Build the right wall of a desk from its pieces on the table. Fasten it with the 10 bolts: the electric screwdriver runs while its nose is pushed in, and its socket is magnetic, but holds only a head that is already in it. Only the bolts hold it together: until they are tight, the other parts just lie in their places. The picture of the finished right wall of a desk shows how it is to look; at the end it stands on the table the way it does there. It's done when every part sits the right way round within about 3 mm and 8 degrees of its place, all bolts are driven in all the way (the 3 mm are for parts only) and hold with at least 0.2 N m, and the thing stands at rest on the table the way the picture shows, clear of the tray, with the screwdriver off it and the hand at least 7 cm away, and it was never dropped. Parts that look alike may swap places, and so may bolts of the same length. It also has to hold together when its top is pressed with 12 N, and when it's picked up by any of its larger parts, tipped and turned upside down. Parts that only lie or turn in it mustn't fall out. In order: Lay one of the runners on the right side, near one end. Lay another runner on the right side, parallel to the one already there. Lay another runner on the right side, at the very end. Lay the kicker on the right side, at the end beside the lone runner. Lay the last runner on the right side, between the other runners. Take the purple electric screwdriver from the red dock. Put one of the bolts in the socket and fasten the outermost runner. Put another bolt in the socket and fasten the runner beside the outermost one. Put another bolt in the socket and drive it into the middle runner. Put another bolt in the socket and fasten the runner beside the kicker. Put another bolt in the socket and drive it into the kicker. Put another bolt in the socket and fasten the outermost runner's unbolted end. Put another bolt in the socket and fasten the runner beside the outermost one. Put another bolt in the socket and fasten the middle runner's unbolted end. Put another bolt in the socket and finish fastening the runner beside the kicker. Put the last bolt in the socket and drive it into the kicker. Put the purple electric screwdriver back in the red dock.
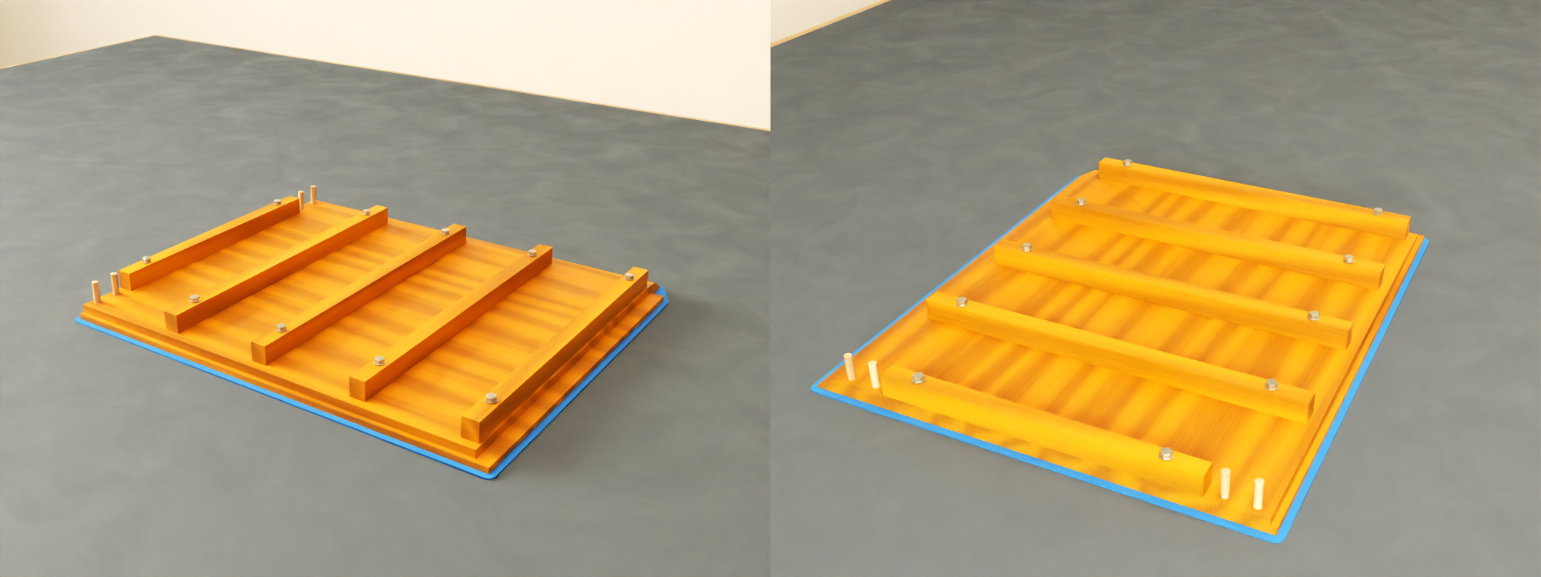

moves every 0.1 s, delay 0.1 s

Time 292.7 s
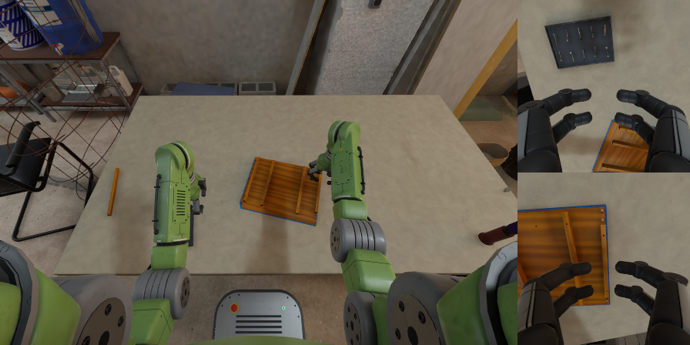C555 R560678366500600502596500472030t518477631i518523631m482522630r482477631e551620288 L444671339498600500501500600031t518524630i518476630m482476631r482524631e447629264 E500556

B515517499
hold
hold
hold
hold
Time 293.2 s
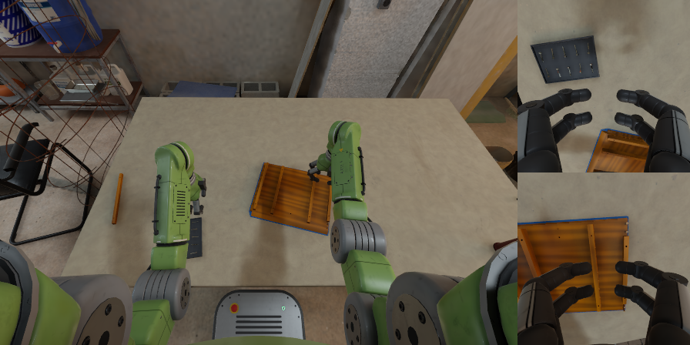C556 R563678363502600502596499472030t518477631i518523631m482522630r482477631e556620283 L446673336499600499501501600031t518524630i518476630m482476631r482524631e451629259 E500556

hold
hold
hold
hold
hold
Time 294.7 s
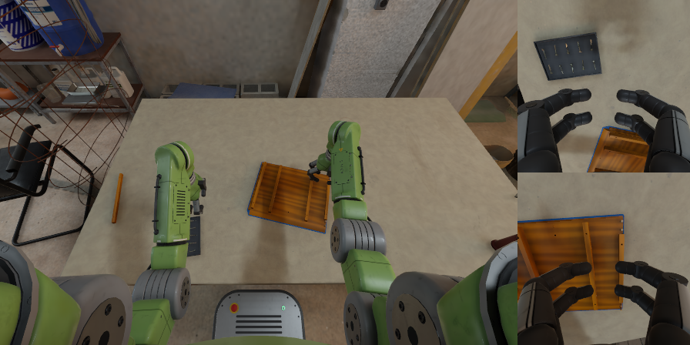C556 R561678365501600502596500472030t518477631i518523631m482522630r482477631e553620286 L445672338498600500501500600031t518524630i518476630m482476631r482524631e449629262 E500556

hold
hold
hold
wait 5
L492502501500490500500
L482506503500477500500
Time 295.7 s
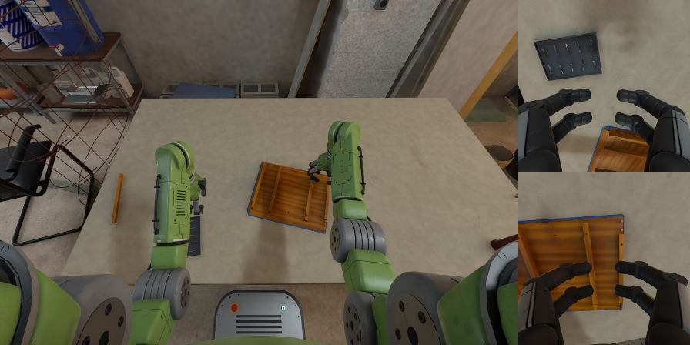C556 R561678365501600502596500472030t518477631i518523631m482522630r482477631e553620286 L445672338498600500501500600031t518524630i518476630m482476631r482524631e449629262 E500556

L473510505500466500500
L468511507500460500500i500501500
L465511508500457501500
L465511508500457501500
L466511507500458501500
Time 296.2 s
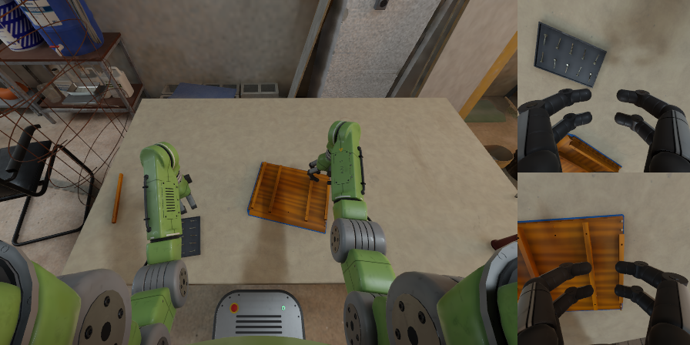C556 R561678365501600502596500472030t518477631i518523631m482522630r482477631e553620286 L431677340499600498445501583031t518524630i518476630m482476631r482524631e446633267 E500556

R500499499 L466510508500457501500
L466509508500457501500
L465510507500457501500t500499500m500501500r500499500
L462511506501459501500
L457511507501462501500
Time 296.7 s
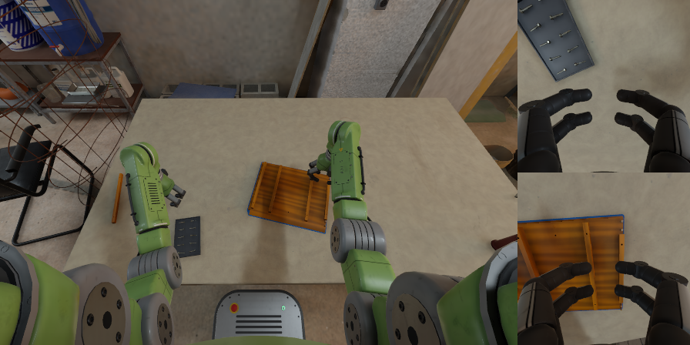C556 R561678365501600502596500472030t518477631i518523631m482522630r482477631e553620286 L413683344500600497402501520030t518524630i518477630m482476631r482524631e439634274 E500556

L455513509501471501500
L454514511501483501500
L461512510501493501500
L470508508
L483504504
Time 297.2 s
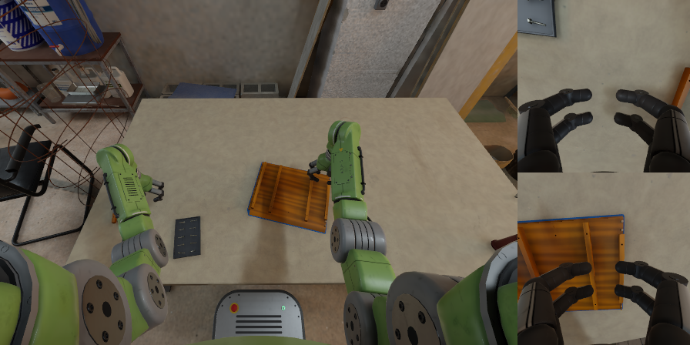C556 R561678365501600502596500472030t518477631i518523631m482522630r482477631e553620286 L391690349501600497403500477030t518523630i518477630m482477630r482523631e429632283 E500556

hold
hold
L501498499
hold
hold
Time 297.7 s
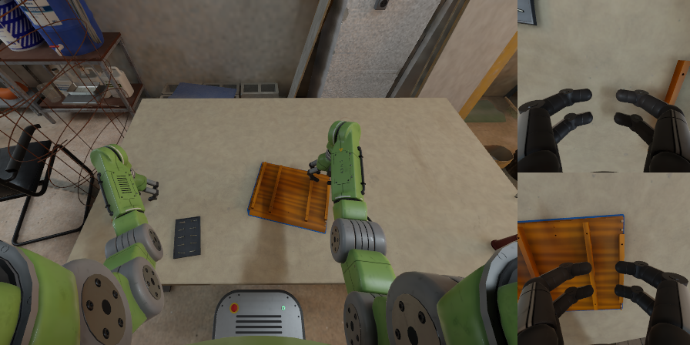C556 R561678365501600502596500472030t518477631i518523631m482522630r482477631e553620286 L386691350500600498403499477030t518523630i518477630m482477630r482523631e426630285 E500556

hold
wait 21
L497500498
L486500496
L473501495500501500500
L462502494
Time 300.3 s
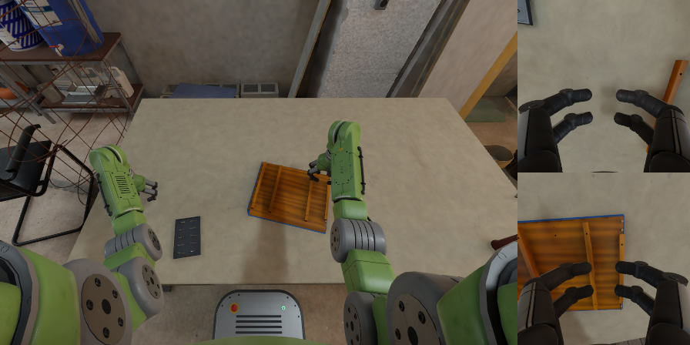C556 R561678365501600502596500472030t518477631i518523631m482522630r482477631e553620286 L384692350500600498403499477030t518523630i518477630m482477630r482523631e425630285 E500556

L458504494500501500500
L455503493500501500500
L458504493
L464508493
L474513494
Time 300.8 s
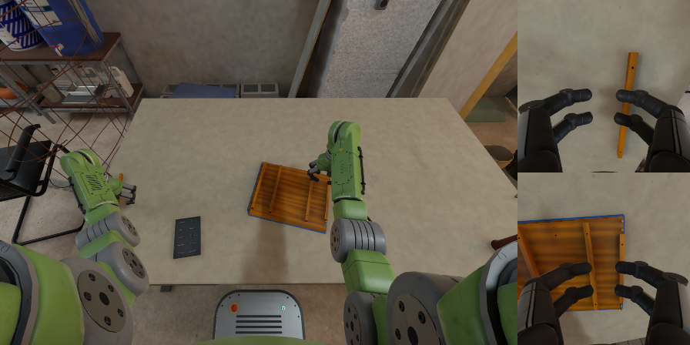C556 R561678365501600502596500472030t518477631i518523631m482522630r482477631e553620286 L363694347501600497402500479030t518523630i518477630m482477630r482523631e413622290 E500556

L486515496
L496514498
L501508499501501501500
hold
hold
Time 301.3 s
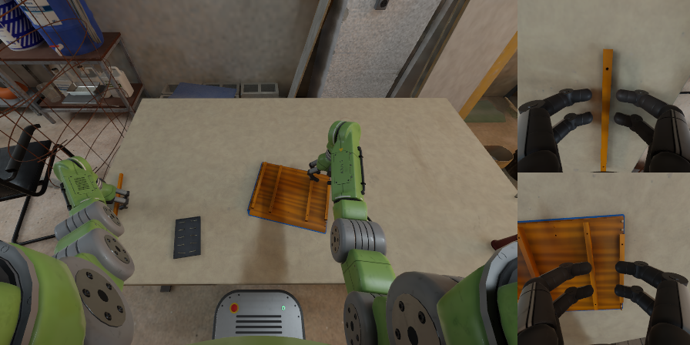C556 R561678365501600502596500472030t518477631i518523631m482522630r482477631e554620286 L355701346501600497402500479030t518523630i518477630m482477630r482523631e406617292 E500556

hold
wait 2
L501499499
L501502499
L501504499
L501503499
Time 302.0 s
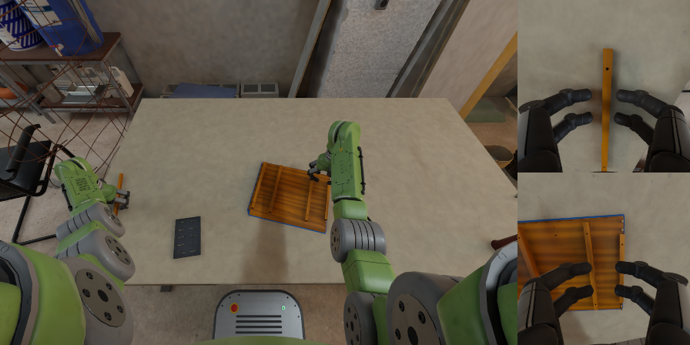C556 R561678365501600502596500472030t518477631i518523631m482522630r482477631e553620286 L355702346500600498402500480030t518523630i518477630m482477630r482523631e406617292 E500556

L500501499
hold
Lt500497500i500503500m500503500r500497500
Lt500496500i500504500m500505500r500495500
Lt500496500i500505500
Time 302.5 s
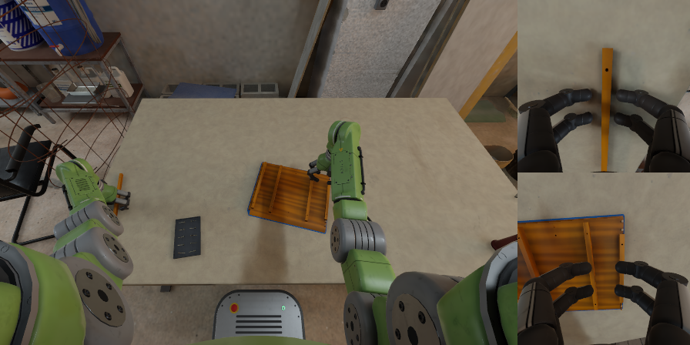C556 R561678365501600502596500472030t518477631i518523631m482522630r482477631e553620286 L355703346500600498402500480029t518522630i518477630m482478630r482522631e406617293 E500556

Lt500497500i500504500m500504500r500496500
Lt500497500
L501500499t500500499i500503499m500504499r500496499
Lt500497498i500507497m500508497r500492497
Lt500495497i500510495m500511495r500489495
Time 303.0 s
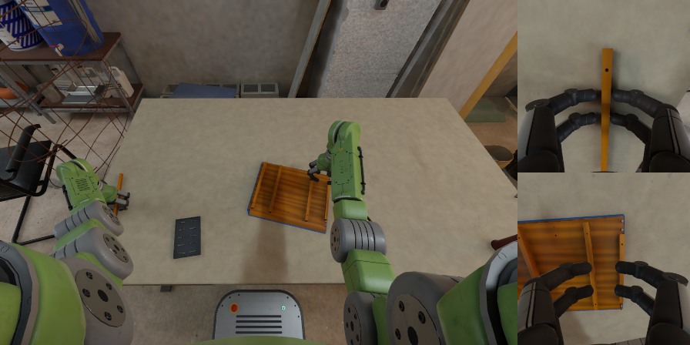C556 R561678365501600502596500472030t518477631i518523631m482522630r482477631e553620286 L355703346500600498402500480018t518517630i518483630m482483630r482516630e406617293 E500556

Lt500494498i500509496
Lt500495499i500507498m500507497r500492497
hold
Lm500507497
L502499499
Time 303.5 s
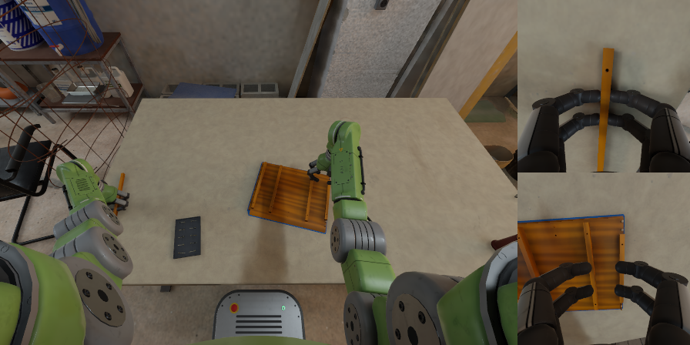C556 R561678365501600502596500472030t518477631i518523631m482522630r482477631e553620286 L355703346500600498402500480007t518513629i518490628m482489628r482511629e406617293 E500556

L502500499
Lr500492496
L501500499
hold
hold
hold
hold
hold
Li500505497
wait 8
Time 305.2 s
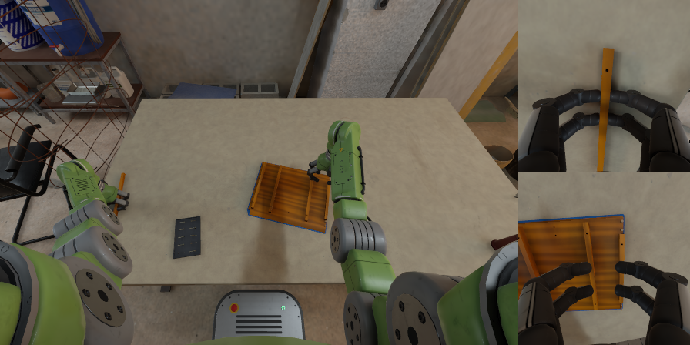C556 R561678365501600502596500472030t518477631i518523631m482522630r482477631e553620286 L355703346500600498402500480007t518513629i518490628m482489629r482511629e405616293 E500556

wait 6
L501491498
L502480498
L507467500
L515459503499501500500
L529466505499502500500
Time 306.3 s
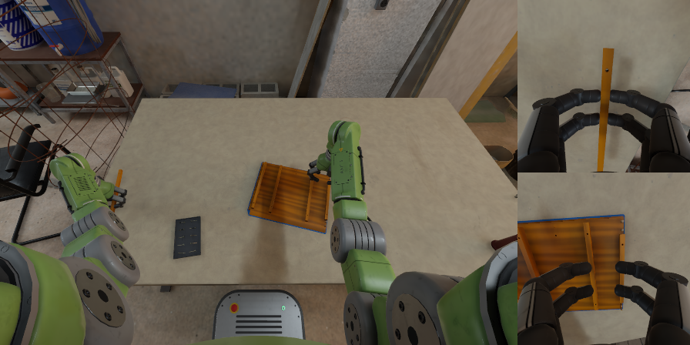C556 R561678365501600502596499472030t518477631i518523631m482522630r482477631e554620286 L357694346500600498402500480007t518513629i518490628m482489629r482511629e409619290 E500556

L541480508500504500500
L548491509500505499500
L549492510499504499500
L549493509499504499500e524504498
L548493508500505499500
